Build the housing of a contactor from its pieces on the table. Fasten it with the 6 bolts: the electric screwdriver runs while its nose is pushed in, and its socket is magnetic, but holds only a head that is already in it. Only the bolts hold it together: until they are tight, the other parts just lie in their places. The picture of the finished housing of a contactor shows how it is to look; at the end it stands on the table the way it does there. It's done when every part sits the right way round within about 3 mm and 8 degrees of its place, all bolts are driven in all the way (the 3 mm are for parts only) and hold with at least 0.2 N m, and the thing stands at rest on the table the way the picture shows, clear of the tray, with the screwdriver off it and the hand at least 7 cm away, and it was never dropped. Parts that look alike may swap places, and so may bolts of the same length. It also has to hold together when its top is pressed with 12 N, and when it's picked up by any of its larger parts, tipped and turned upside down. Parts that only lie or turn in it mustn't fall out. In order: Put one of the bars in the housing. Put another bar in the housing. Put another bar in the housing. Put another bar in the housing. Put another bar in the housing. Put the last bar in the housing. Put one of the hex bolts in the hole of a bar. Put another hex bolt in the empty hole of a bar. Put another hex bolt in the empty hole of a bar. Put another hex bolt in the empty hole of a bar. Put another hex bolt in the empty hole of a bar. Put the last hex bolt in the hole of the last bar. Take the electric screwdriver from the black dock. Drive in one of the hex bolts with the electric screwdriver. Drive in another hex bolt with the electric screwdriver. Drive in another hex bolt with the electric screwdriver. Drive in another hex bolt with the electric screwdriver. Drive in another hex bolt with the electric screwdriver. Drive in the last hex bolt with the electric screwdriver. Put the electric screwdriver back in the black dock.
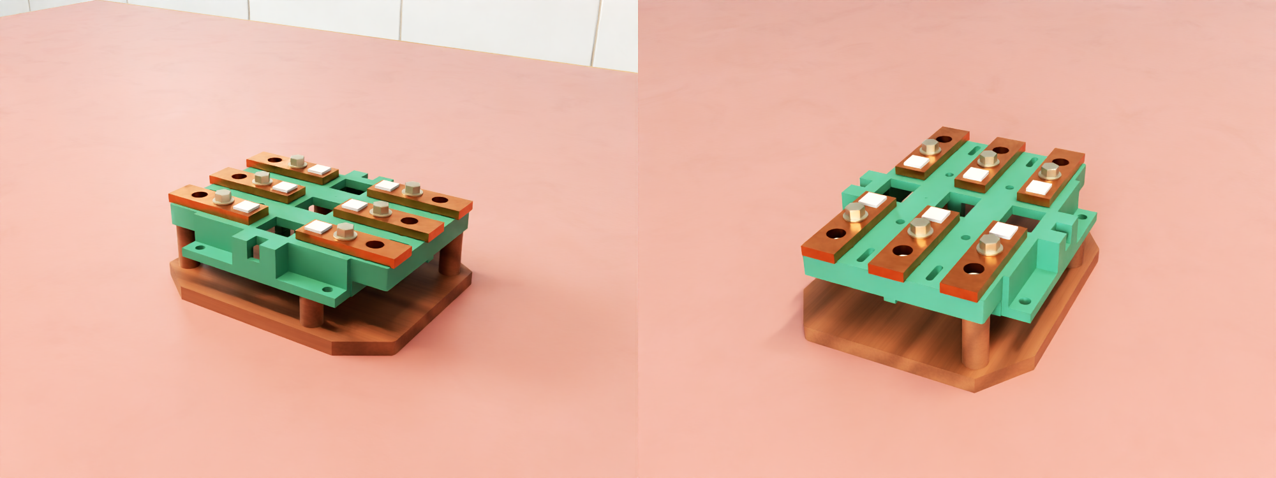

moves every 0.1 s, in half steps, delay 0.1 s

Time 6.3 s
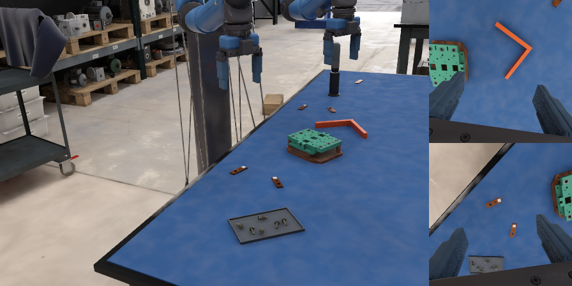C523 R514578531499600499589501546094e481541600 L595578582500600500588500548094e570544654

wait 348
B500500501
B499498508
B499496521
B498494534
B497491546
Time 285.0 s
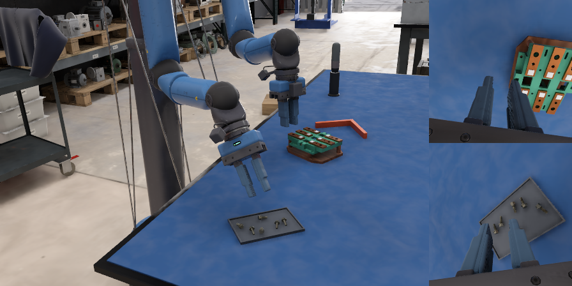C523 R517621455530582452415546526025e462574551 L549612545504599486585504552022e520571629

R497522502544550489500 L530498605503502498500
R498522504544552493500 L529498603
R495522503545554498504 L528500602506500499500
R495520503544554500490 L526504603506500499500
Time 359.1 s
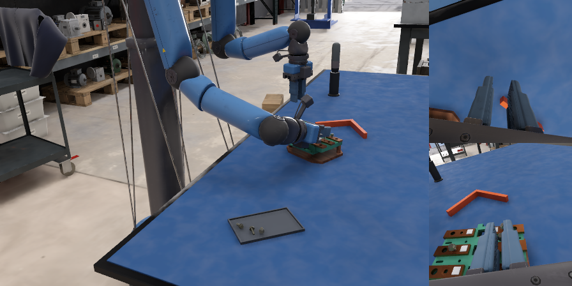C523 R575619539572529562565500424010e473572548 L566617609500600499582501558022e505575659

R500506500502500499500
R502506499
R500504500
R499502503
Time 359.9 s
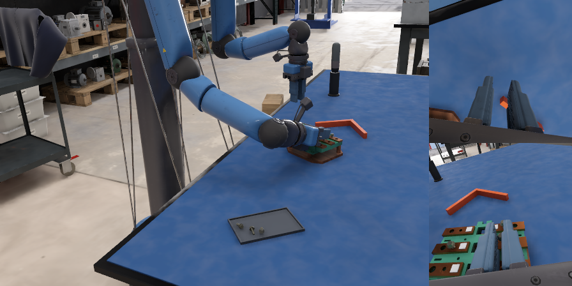C523 R575620539573529563565500424010e473572548 L566617609500600499582501558022e505575659

hold
R500500500
R500502500
R500506500
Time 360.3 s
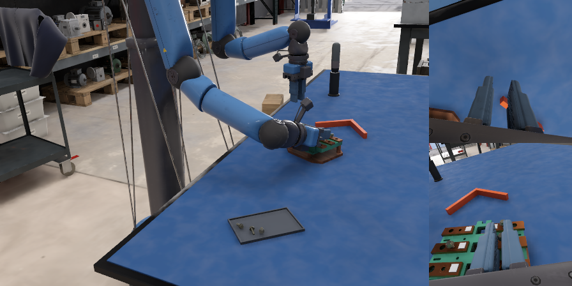C523 R575621539572529563565500424010e474572548 L566617609500600499582501558022e505575659

R500506500
R500504500
hold
hold
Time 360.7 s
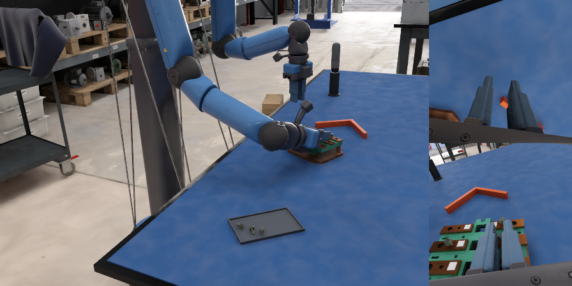C523 R575622539572529563565500424010e474572547 L566617609500600499582501558022e505575659

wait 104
R500500500500500500514
R500500500500500500507
hold
hold
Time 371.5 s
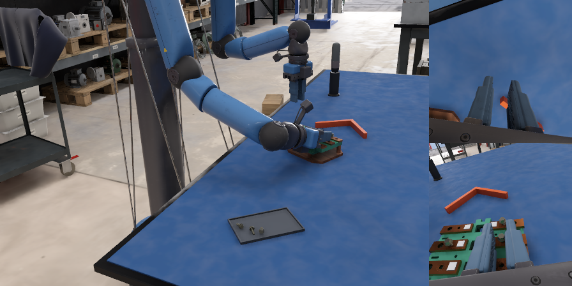C523 R575622539572529563565500424024e474572547 L566617609500600499582501558022e505575659

hold
hold
hold
R497496499
R497494499
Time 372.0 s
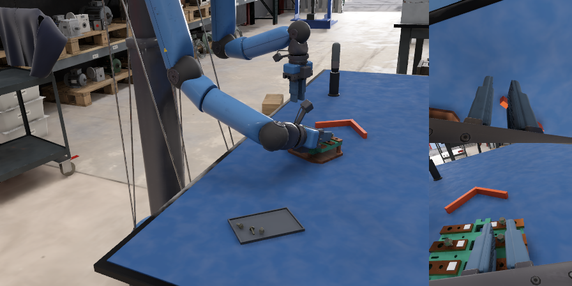C523 R575622539572529563565500424017e474572547 L566617609500600499582501558022e505575659

R497490499
R496486498
R490482490493500499500
R483480478485500497500
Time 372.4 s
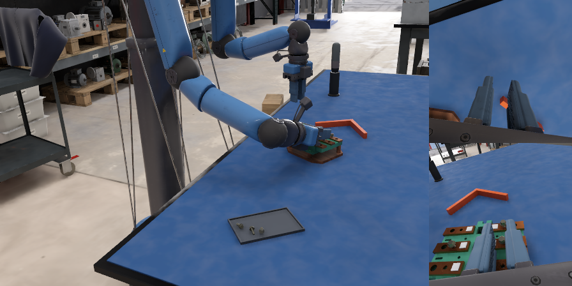C523 R574620538572529562565500424017e473572548 L566617609500600499582501558022e505575659

R473482460475498496500
R466486444463498496500
R456492431453500499500
R451498422444498499500
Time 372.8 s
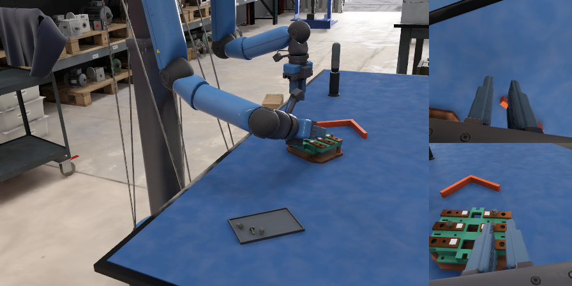C523 R567616528573541555566481427017e469573550 L566617609500600499582501558022e505575659

R446502418444496502500
R443504415444496507503
R441506416444496511500
R441510421449494515500
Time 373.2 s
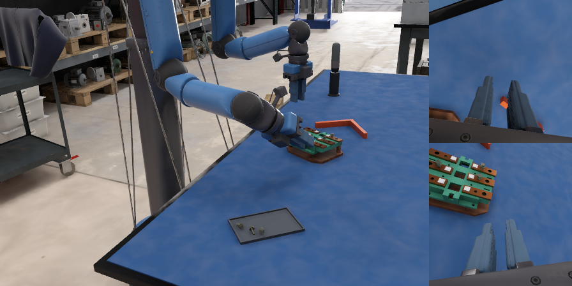C523 R553616507569565531569452446018e463574553 L566617609500600499582501558022e505575659

R440510419451492519500
R441506416453492522495
R442506414457492525500
R442508411459492528500
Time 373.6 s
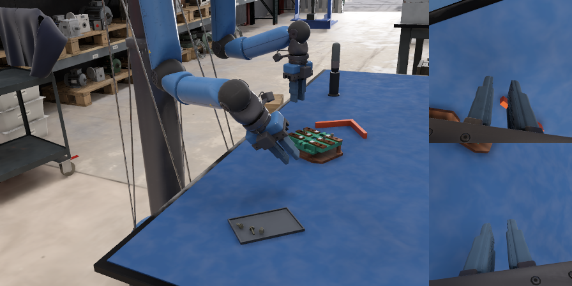C523 R540618489556582509580449468020e463574551 L566617609500600499582501558022e505575659

R443510413463490532505
R444512417469488534500
R444520422477488536500
R443528424483488539500
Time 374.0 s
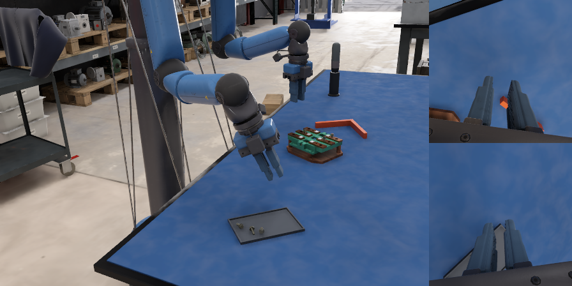C523 R529620473537592493591462484015e465573547 L566617609500600499582501558022e505575659

R445536428489488541500
R450542436495488540500
R460538449501490534500
R468532463501492527500
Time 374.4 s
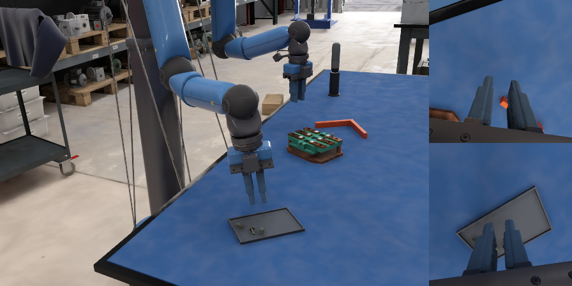C523 R516629457508599490600492495015e472569533 L566617609500600499582501558022e505575659

R478524478501494518500
R490516490
R498508497
hold
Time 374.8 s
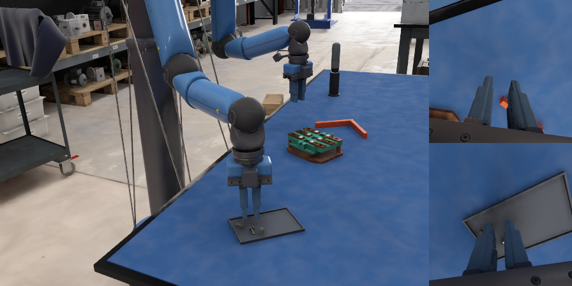C523 R513633454500600490600500498015e474567529 L566617609500600499582501558022e505575659

R500500500501500502500
hold
hold
hold
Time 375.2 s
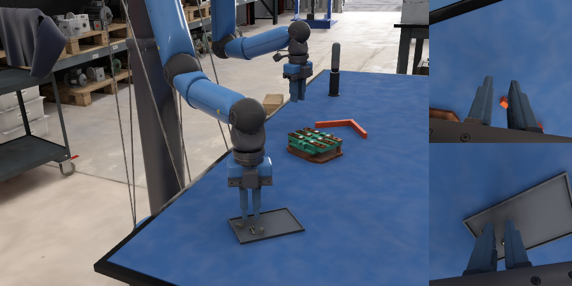C523 R513633454499600491600501498015e475567528 L566617609500600499582501558022e505575659

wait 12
R500502500
R500510500
R502514499
R503516501
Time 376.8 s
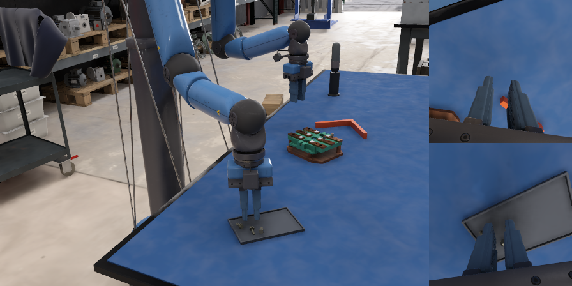C523 R513634454499600491600501498015e475567528 L566617609500600499582501558022e505575659

R500512500
R498506501
R499502498
R498502492
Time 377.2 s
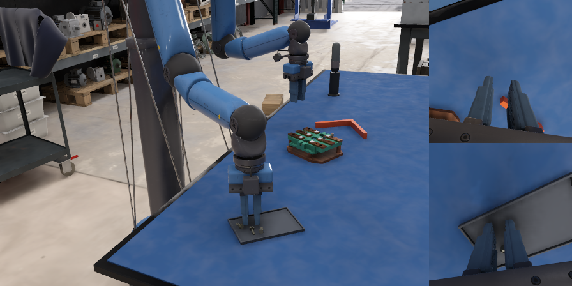C523 R514637454499600491600501498015e475566528 L566617609500600499582501558022e505575659

R497502483
R498502480
R499502482
R501500481
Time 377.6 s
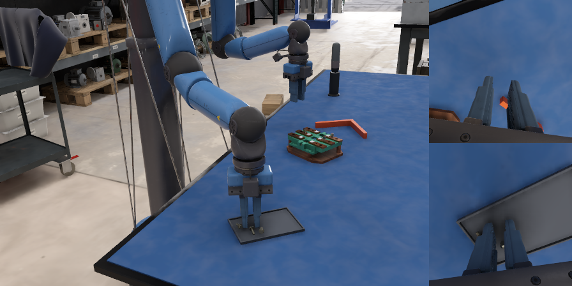C523 R513637451499600491600501498015e476565524 L566617609500600499582501558022e505575659

R500500484
hold
hold
hold
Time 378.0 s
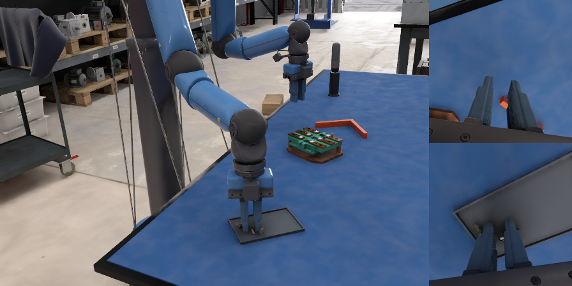C523 R513637448499600491600501498015e476564523 L566617609500600499582501558022e505575659

hold
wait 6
R499500503500500500484
hold
R500502500
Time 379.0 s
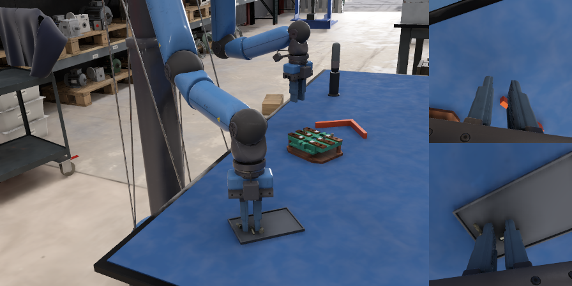C523 R513637449499600491600501498015e476564523 L566617609500600499582501558022e505575659

R500502500
hold
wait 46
R500500500
R498496501
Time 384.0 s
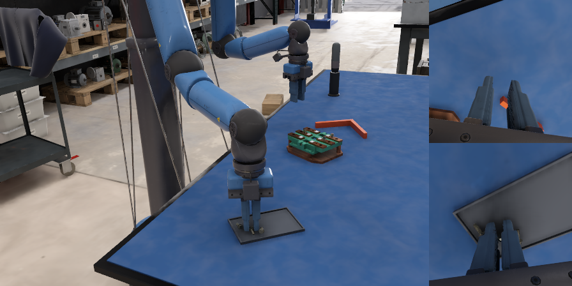C523 R513637449499600491600501498010e476564523 L566617609500600499582501558022e505575659

R500488504496496500500
R501478511491490500500
R506470522483480503500
R514464533475470505500
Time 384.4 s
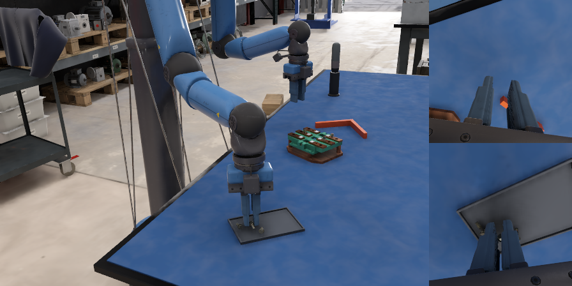C523 R514634450500599486600501504010e475566526 L566617609500600499582501558022e505575659

R519462542470460508500
R525460548466450513500
R527462551463444516500
R527466556464444518500
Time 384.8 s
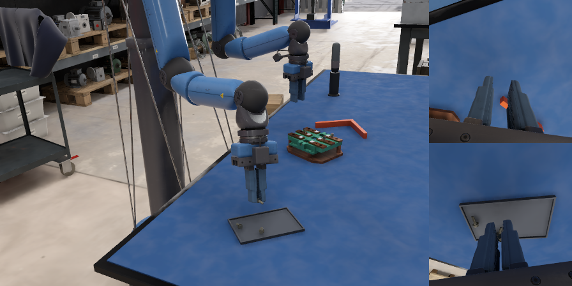C523 R518625460501593463593513535010e470572543 L566617609500600499582501558022e505575659

R525472557468444521500
R523480556471442526500
R521488557472442527500
R524494558473442529500
